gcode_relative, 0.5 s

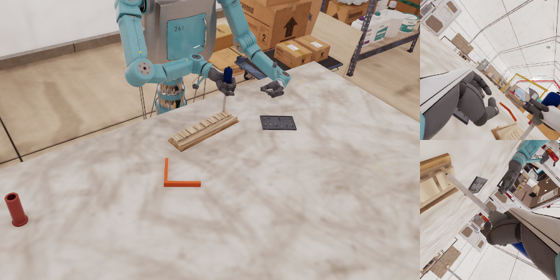R 489 -9 162, 94 -34 -6, 33 94 -6, 0, tips 37 64 102, 19 34 73, 5 33 72. L 496 173 107, -7 -100 3, -98 6 -21, 2, tips 18 -35 106, 19 -59 108, 6 -44 73. Base. Camera 1548 -922 1060, -61 47 -64, 57 82 6

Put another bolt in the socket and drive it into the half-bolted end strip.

T1 G91 G1 X10.0 Y28.9 Z-3.2 A-12.2 B4.6 C-0.5 S0.0
T1 M100 (thumb) 1.0 -1.7 1.3
T2 G91 G1 X25.1 Y-1.9 Z-6.5 A19.8 B-14.5 C-15.3 S1.9
T2 M100 (middle) 0.3 0.2 0.9
